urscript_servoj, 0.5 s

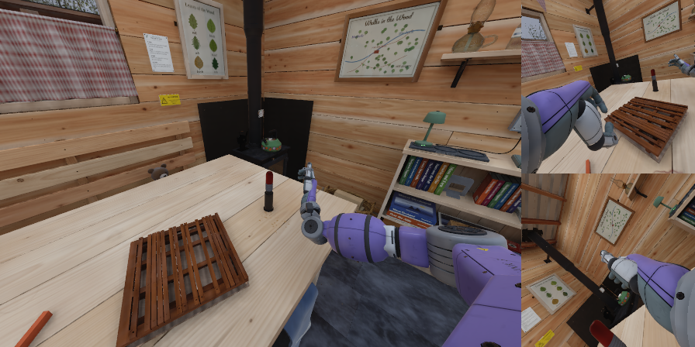R joints 68 61 -66 87 122 64 31, 638 -420 211, 96 21 18, 16 -95 27, 0, tips 64 95 80, 23 80 105, 5 84 111, -13 78 106. L joints 21 63 20 117 103 -52 -12, 467 271 232, 20 -52 -83, -82 38 -43, 11, tips 17 -28 106, 18 -66 107, 7 -44 74, -10 -40 65. Torso joints 384. Base. Head -28 28. Camera 181 -43 531, 78 -41 -47, -47 -88 0
servoj([1.1895, 1.0720, -1.1467, 1.5264, 2.1285, 1.1151, 0.5465]) # right
rq_move(255) # right
set_thumb([0.064, 0.095, 0.080]) # right
set_index([0.023, 0.080, 0.105]) # right
set_middle([0.005, 0.084, 0.111]) # right
set_ring([-0.013, 0.078, 0.106]) # right
servoj([0.3721, 1.1040, 0.3546, 2.0427, 1.8048, -0.9071, -0.2035]) # left
rq_move(225) # left
set_thumb([0.017, -0.028, 0.106]) # left
set_index([0.018, -0.066, 0.107]) # left
set_middle([0.007, -0.044, 0.074]) # left
set_ring([-0.010, -0.040, 0.065]) # left
set_torso([0.384])
set_base([0.000, 0.000, 0.0000])
set_head([-0.4876, 0.4918])

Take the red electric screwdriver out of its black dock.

servoj([1.2517, 0.7472, -1.1223, 1.0735, 1.9814, 1.0852, 0.8588]) # right
set_thumb([0.065, 0.095, 0.080]) # right
set_index([0.023, 0.080, 0.104]) # right
servoj([0.3725, 1.1038, 0.3549, 2.0423, 1.8061, -0.9079, -0.2043]) # left
rq_move(224) # left
set_thumb([0.017, -0.029, 0.106]) # left
set_base([0.000, 0.000, 0.0001])
set_head([-0.4853, 0.4922])
